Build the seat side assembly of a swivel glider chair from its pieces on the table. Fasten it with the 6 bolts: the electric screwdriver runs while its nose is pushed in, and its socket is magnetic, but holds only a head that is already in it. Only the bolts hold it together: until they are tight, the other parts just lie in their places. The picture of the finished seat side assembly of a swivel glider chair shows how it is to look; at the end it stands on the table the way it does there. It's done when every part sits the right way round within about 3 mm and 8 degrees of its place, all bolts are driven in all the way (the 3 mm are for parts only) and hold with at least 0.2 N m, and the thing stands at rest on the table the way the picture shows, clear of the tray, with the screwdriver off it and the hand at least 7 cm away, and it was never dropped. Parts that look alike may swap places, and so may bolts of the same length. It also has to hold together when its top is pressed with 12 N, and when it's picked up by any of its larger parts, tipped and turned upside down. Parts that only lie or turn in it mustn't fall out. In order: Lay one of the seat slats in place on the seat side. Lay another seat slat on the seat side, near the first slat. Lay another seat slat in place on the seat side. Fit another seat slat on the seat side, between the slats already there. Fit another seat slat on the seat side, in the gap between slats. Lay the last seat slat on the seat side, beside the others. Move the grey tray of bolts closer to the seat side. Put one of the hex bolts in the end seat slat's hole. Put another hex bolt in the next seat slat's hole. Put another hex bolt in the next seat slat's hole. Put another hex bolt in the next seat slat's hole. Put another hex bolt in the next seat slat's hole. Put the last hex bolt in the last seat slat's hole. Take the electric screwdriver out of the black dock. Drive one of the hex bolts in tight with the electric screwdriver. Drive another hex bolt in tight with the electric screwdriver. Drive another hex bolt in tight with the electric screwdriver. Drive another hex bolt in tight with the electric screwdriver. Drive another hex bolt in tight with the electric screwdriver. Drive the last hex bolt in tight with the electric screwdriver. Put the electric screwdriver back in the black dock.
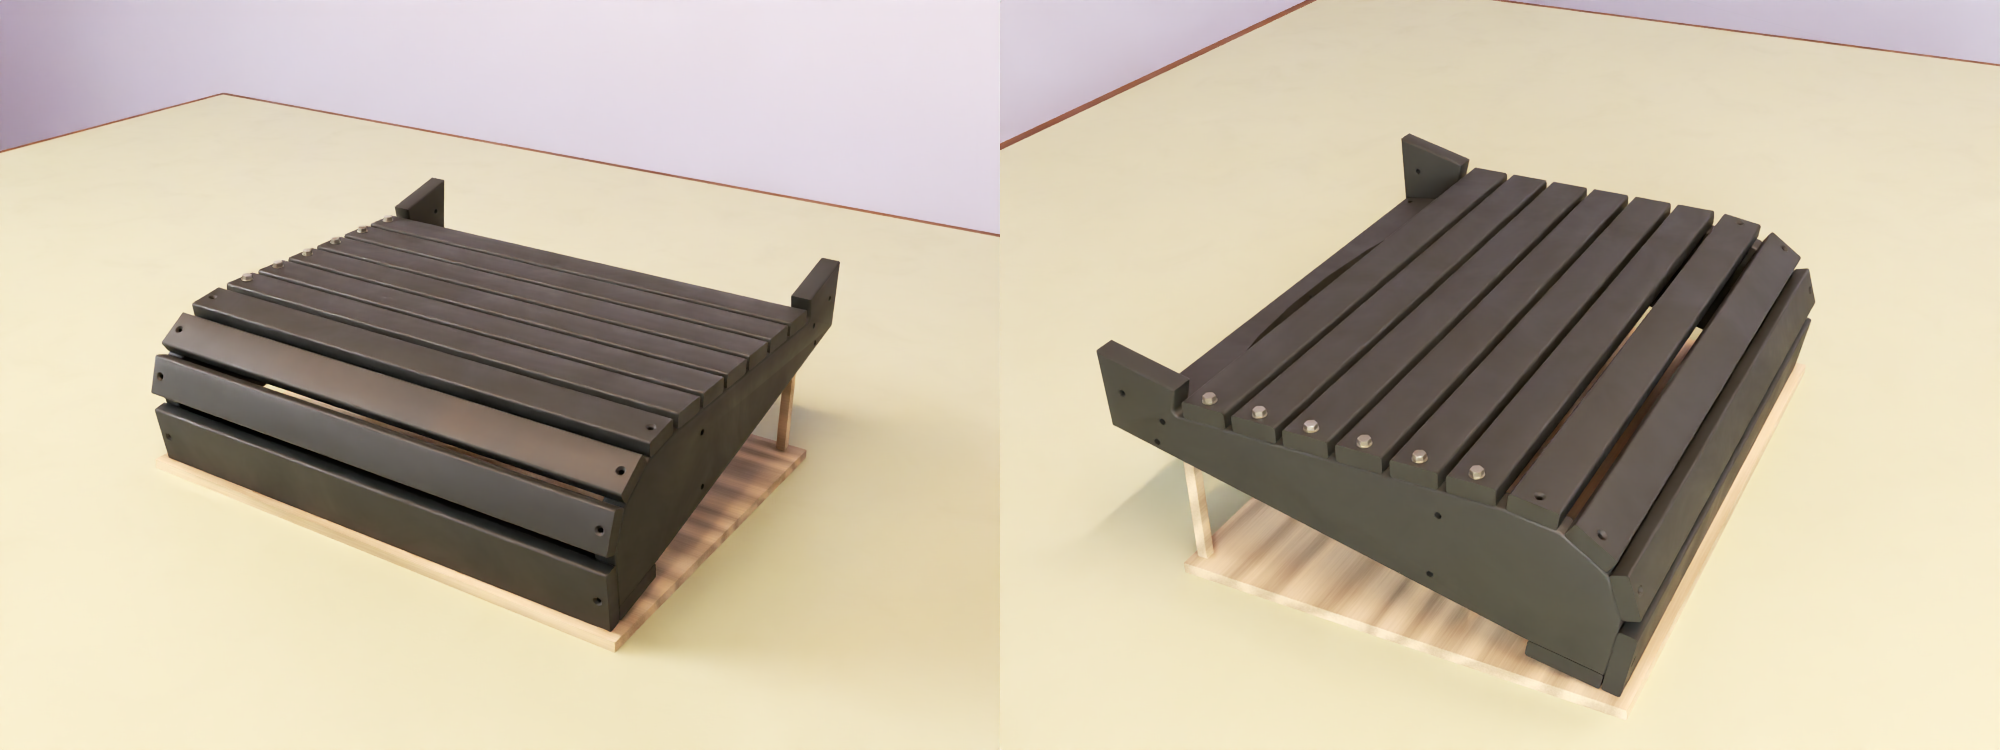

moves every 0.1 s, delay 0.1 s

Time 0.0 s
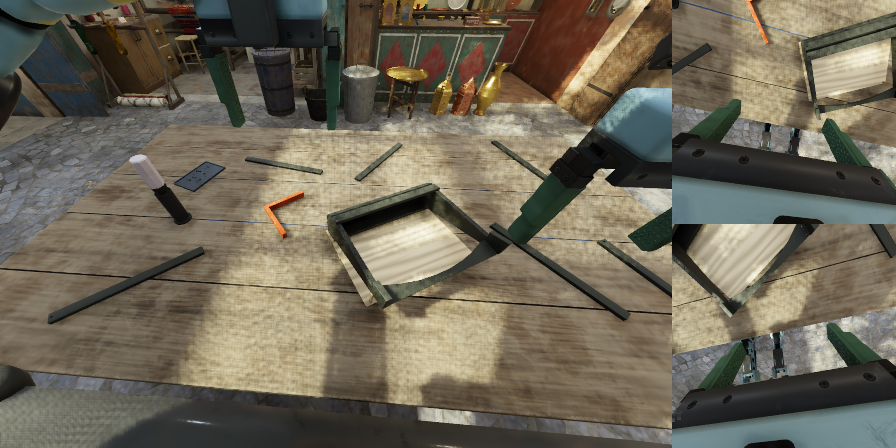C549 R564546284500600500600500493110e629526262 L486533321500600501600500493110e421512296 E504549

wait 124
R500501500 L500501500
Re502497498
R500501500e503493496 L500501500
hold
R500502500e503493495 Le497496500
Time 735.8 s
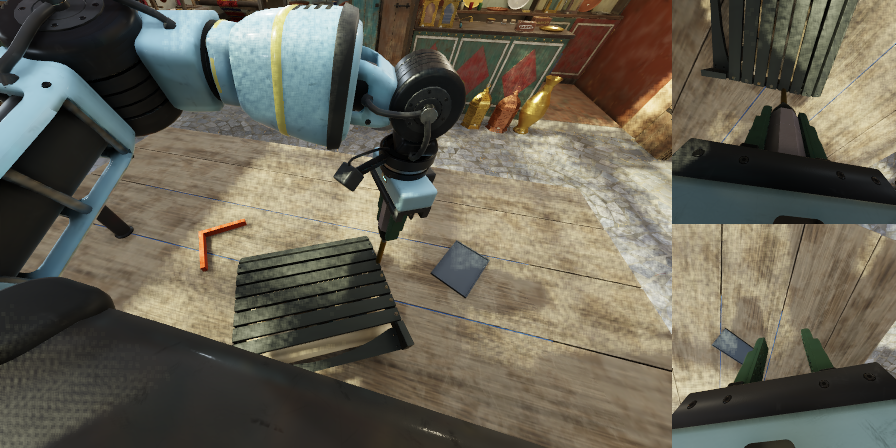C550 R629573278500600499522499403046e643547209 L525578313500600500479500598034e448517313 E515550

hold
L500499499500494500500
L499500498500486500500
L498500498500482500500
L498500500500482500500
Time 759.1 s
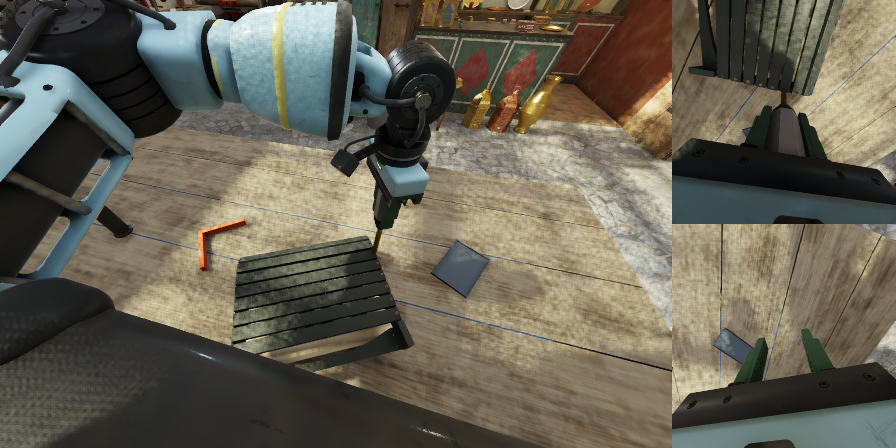C550 R629572278500600499522499403046e643547209 L524578319499600500479500598034e447518314 E515550

hold
hold
L500501500
L500499500500501500500
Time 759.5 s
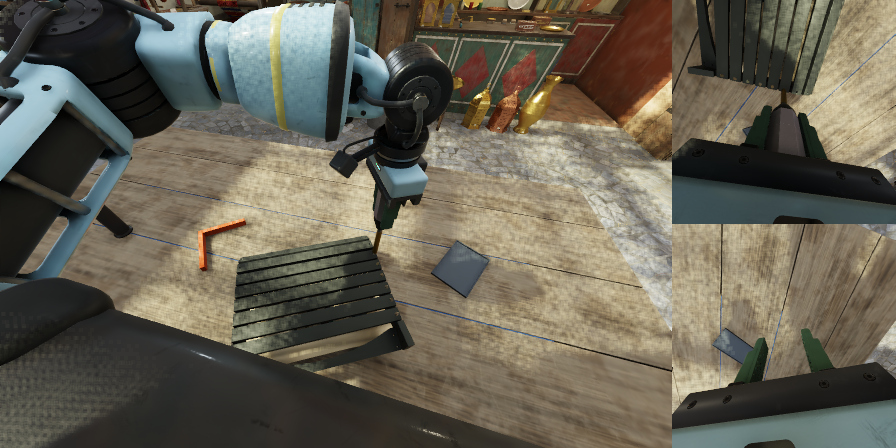C550 R629573278500600499522499403046e643547209 L523578319500600500479500598034e446518314 E515550

L500499500500507500500
L499498500500514500500
L498498499500518500500
L499498498500519500500
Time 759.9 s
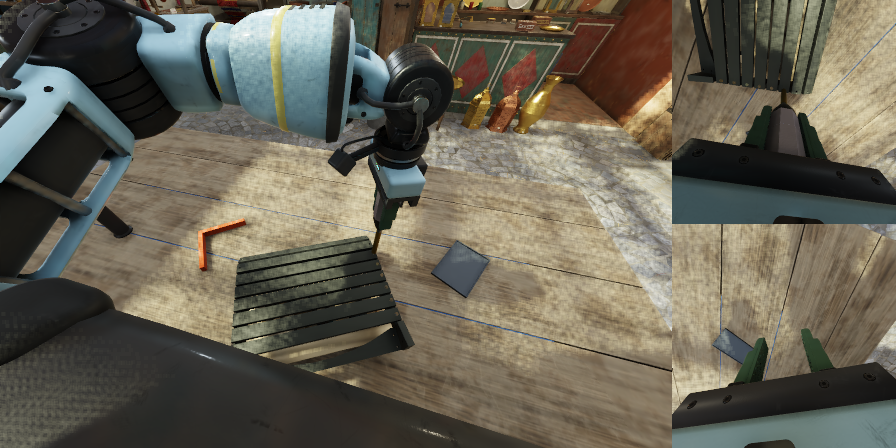C550 R629573278500600499522499403046e643547209 L523578319500600500489500599034e446518314 E515550

L500498498500519500500
L501499499500518501500
L502499500500518501500
L502499500500516500500
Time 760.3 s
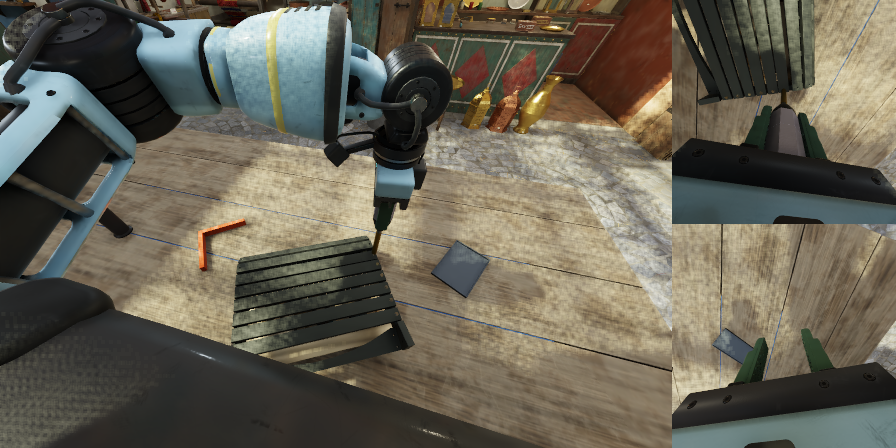C550 R629573278500600499522499403046e643547209 L523578318500600501517499598034e446520314 E515550

L502499501500503500500
L502499501500489500500
L501499501500482499500
L501499501500481499500e499495499
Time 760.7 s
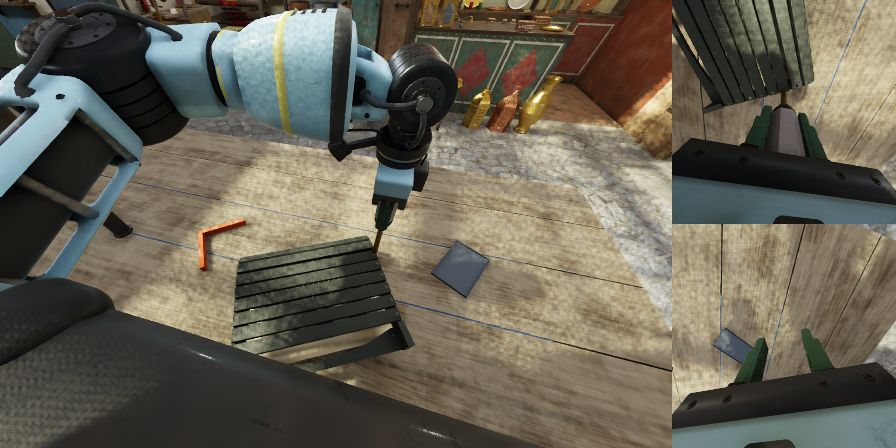C550 R629573278500600499522499403046e643547209 L524578318499600500523500597034e447520314 E515550

L500499501500482499500
L499499501500482499500
L499500500500481499500
L499499500501482499500
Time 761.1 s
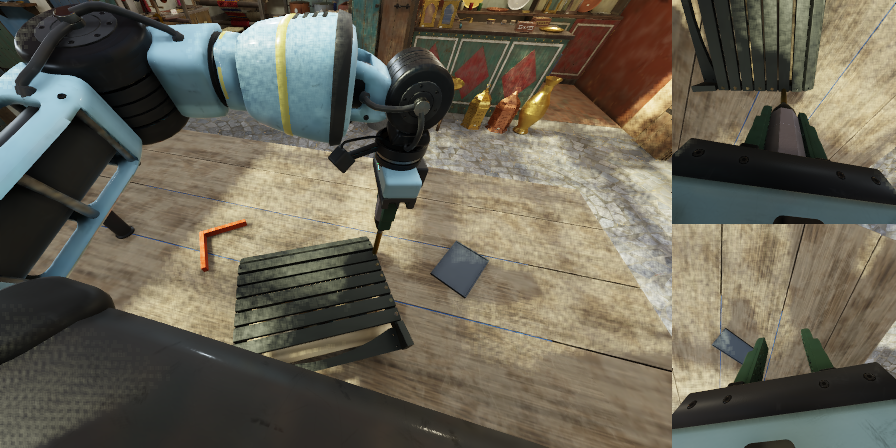C550 R629574279500600499522499403046e643547209 L524579319500600500495500600034e447520314 E515550

L500500499501489500500
hold
hold
hold
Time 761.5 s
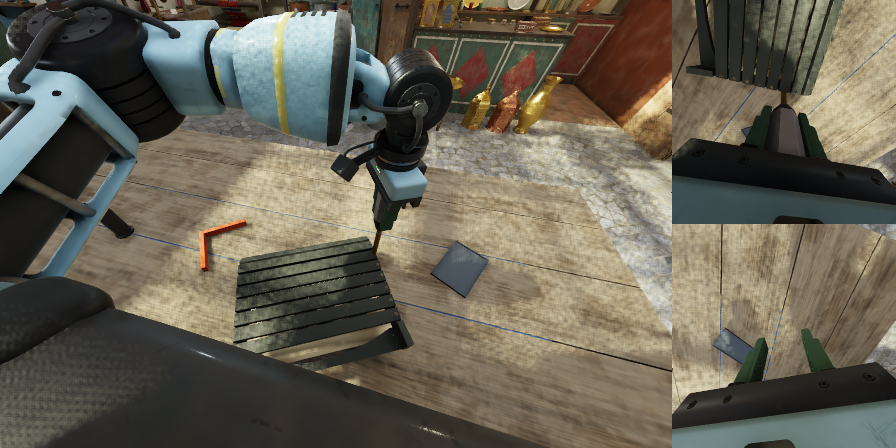C550 R629574279500600499522499403046e643547209 L524579319500600501478499598034e447519314 E515550

hold
hold
hold
hold
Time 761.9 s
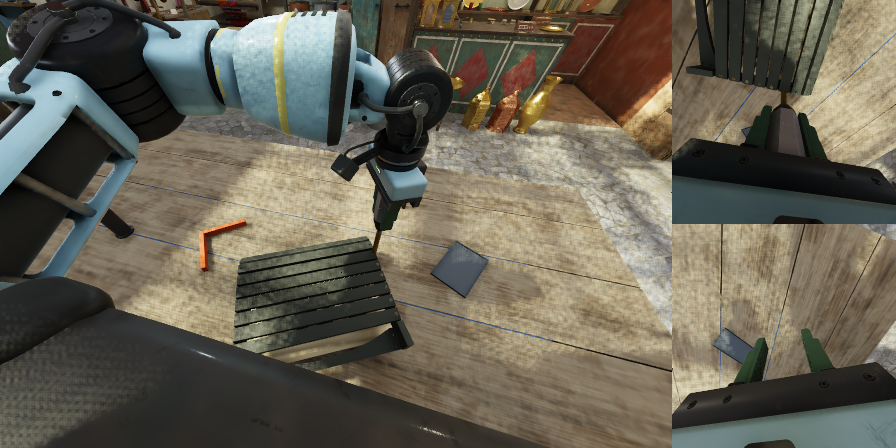C550 R629574279500600499522499403046e643547209 L524579319500600501479499598034e447519314 E515550

L500500500
hold
L500501500
L500502500
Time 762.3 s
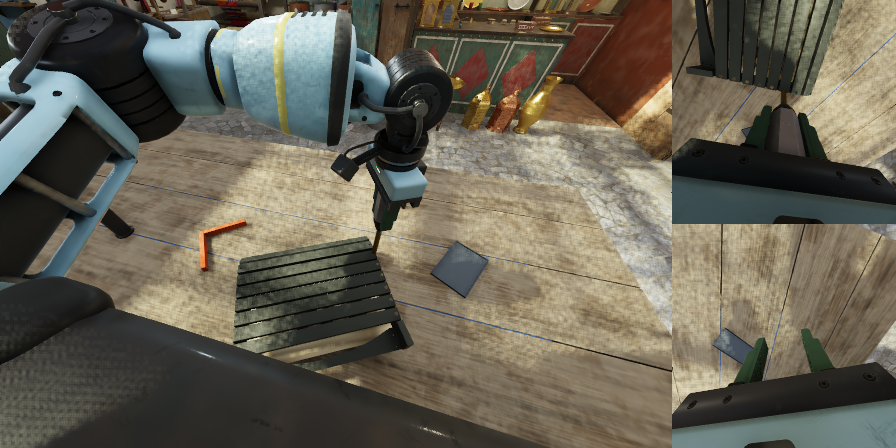C550 R629574279500600499522499403046e643547209 L524579319499600501479499598034e447519314 E515550

L500502499
hold
hold
L500502501
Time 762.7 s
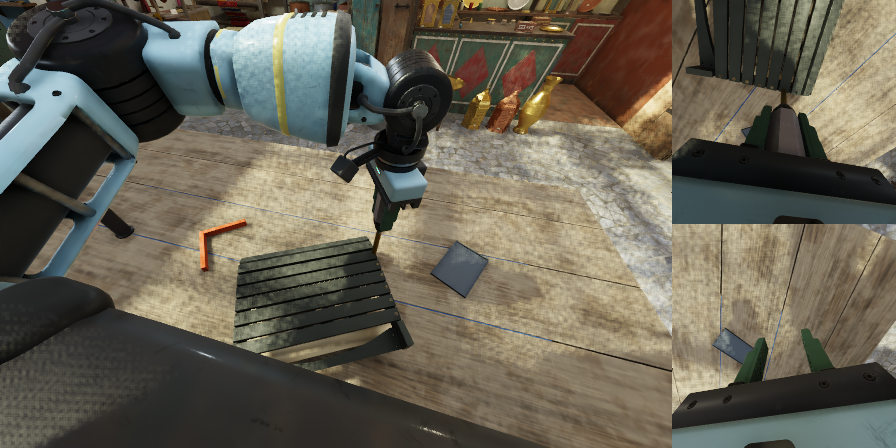C550 R629574279500600499522499403046e643547209 L524579319500600501479499598034e447519314 E515550

hold
L500502502
hold
L500503501
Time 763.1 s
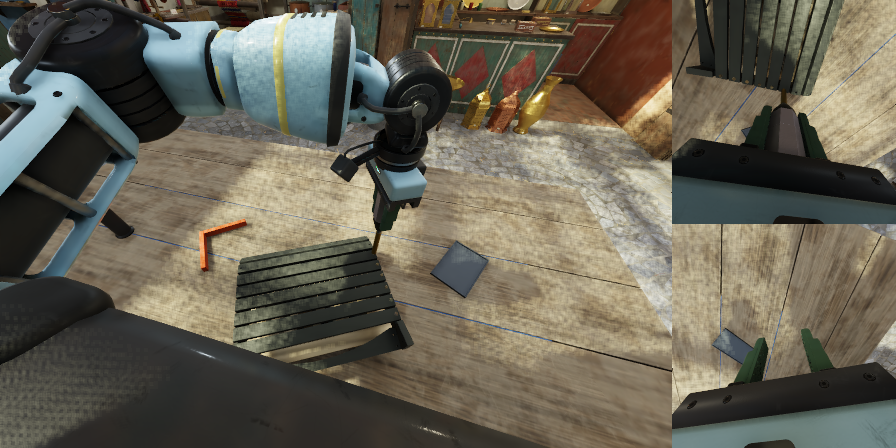C550 R629574279500600499522499403046e643547209 L524579319500600500479499598034e447520314 E515550

L500504500
L500505500
L500506500
hold
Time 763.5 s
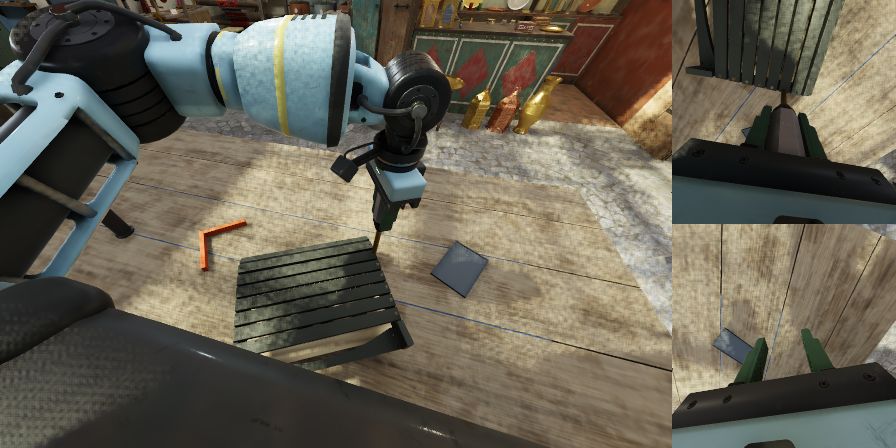C550 R629574279500600499522499403046e643547209 L524580319500600500479499598034e447520314 E515550

hold
hold
L500505500
hold
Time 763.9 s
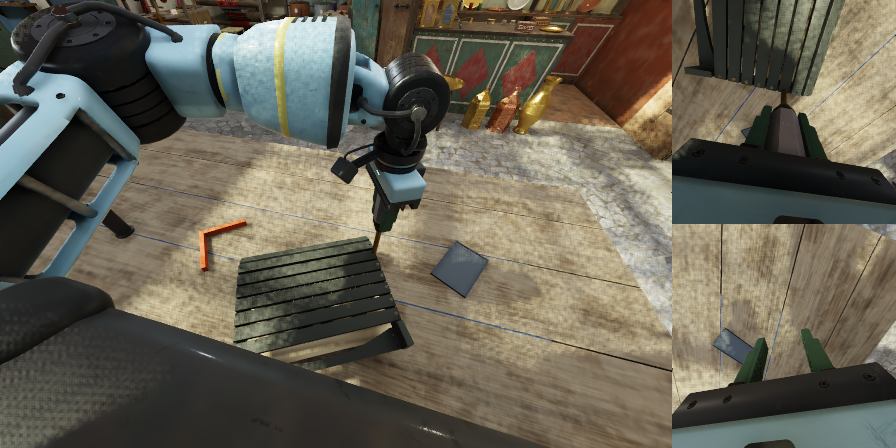C550 R629574279500600499522499403046e643547209 L524580319500600501479499598034e447520314 E515550

hold
hold
hold
hold
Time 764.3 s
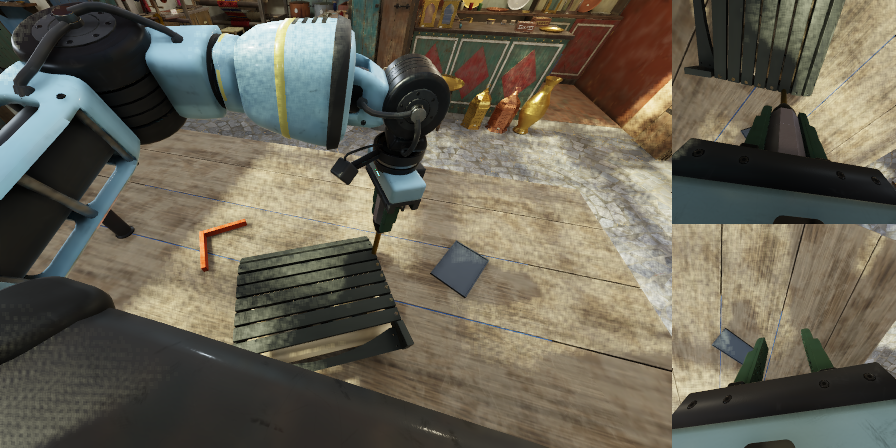C550 R629574279500600499522499403046e643547209 L524580319500600501479499598034e447520314 E515550

hold
hold
L500505500
hold
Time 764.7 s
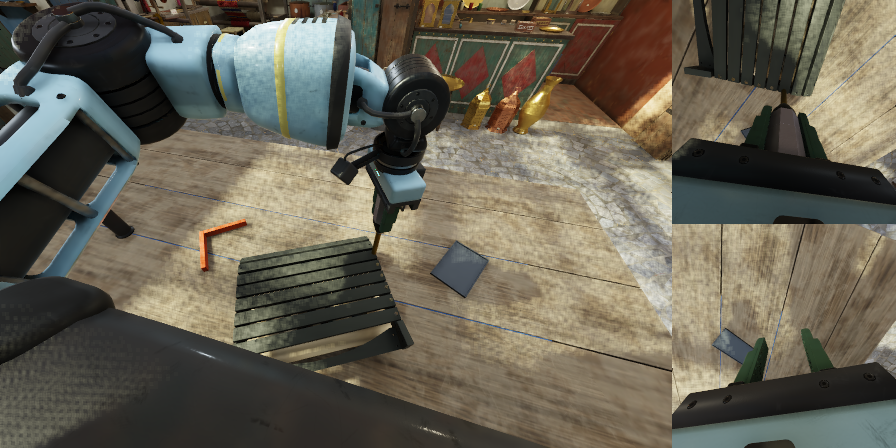C550 R629574279500600499522499403046e643547209 L524580319500600501479499598034e447520314 E515550

hold
hold
hold
hold
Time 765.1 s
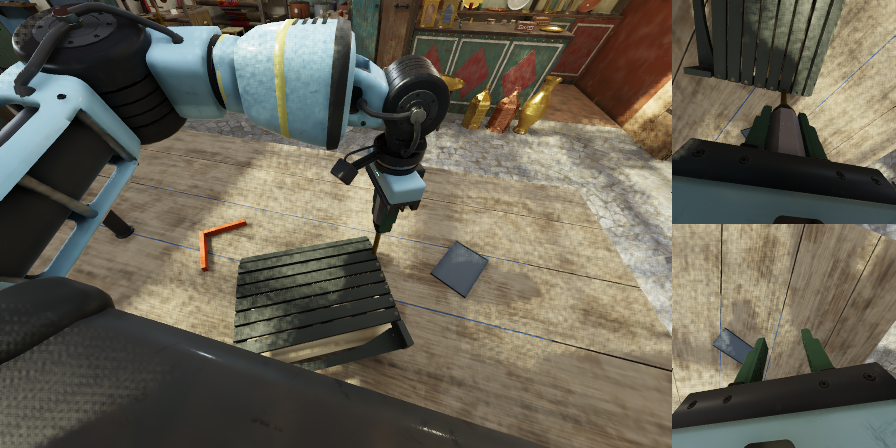C550 R629574279500600499522499403046e643547209 L524581319500600501478499598034e447520314 E515550

hold
hold
L500505501
hold
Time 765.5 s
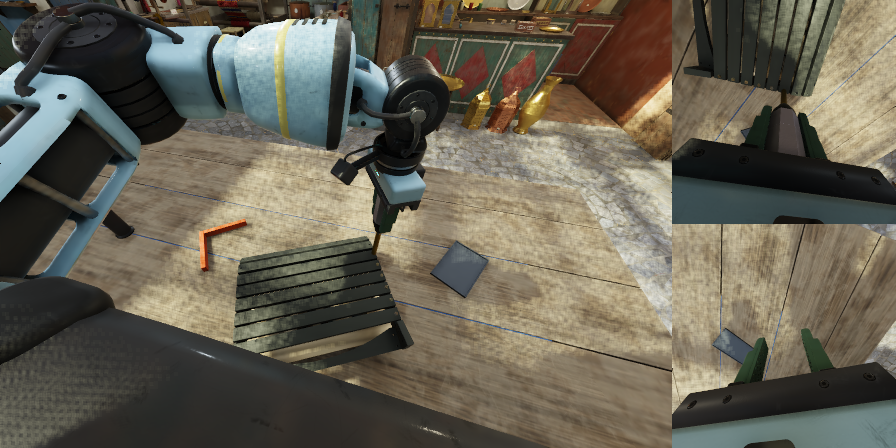C550 R629574279500600499522499403046e643547209 L524581319500600501479499598034e447520314 E515550

hold
hold
hold
hold
